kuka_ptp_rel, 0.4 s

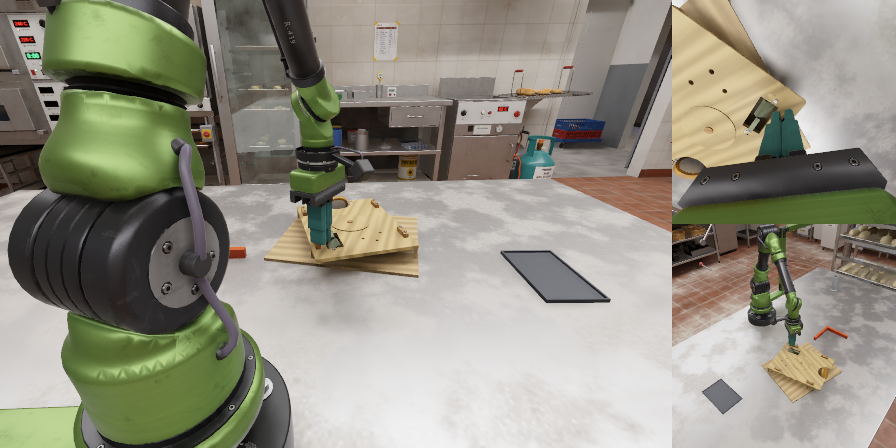R joints 21 17 3 124 -13 46 -88, 315 -108 63, 0 0 -100, -85 53 0, 5. Camera -174 -122 314, 90 -2 -43, -3 -100 -1

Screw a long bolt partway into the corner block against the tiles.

PTP_REL {A1 -4.26, A2 -0.54, A3 -4.58, A4 0.85, A5 2.72, A6 -0.58, A7 24.06}
GRIP(6.6)
